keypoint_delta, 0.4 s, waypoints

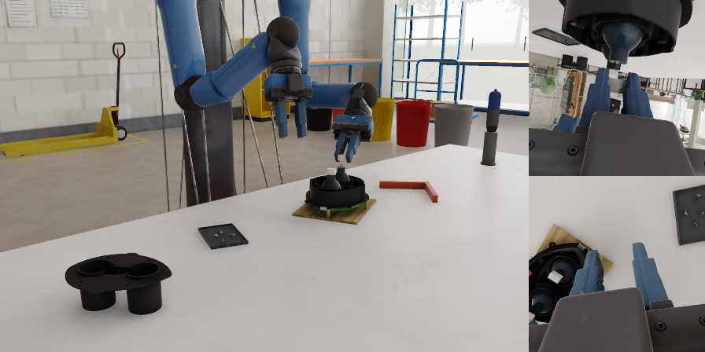R 58 183 1074, 7 92 -39, -94 -6 -33, 32. L 192 267 1213, -35 57 -74, 90 0 -43, 17. Base. Camera 389, 0 25 97, 100 1 0

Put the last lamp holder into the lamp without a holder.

R501500500498500500498500500 L500504500485501507516501492 B500500500
